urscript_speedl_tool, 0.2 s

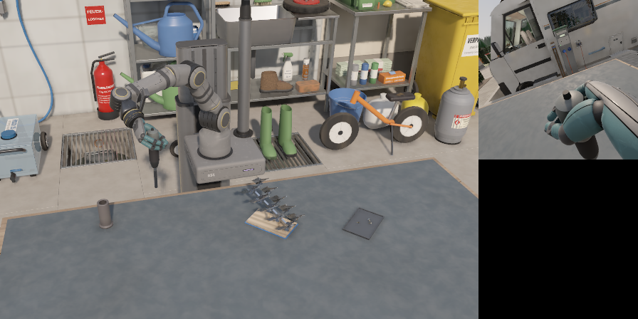R -218 746 1321, 88 46 -14, -20 10 -97, 0, tips 13 29 103, 17 43 104, 3 40 103. Base. Camera 1843, 1 52 86, 100 -1 0

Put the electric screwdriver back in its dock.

speedl(in_tool([0.000, 0.000, 0.000, 0.00, 0.00, 0.00]), a=5)
rq_move(255)
set_thumb([0.000, 0.000, 0.000])
set_index([0.000, 0.000, 0.000])
set_middle([0.000, 0.000, 0.000])
set_base([-0.111, -0.271, 0.00])
